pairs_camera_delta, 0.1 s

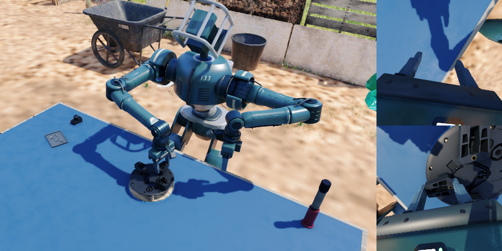R -113 179 1325, -1 78 63, -65 47 -60, 56. L 158 150 1251, -7 81 58, 32 -53 79, 74. Base. Camera 980, 7 -82 -57

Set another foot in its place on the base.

R: position x=-1 y=+3 z=+0 rotation rx=-1.7 ry=-1.2 rz=+1.5 grip=-9 | L: position x=+0 y=+0 z=+0 | base forward=+0 left=+0 turn_left=+0.0
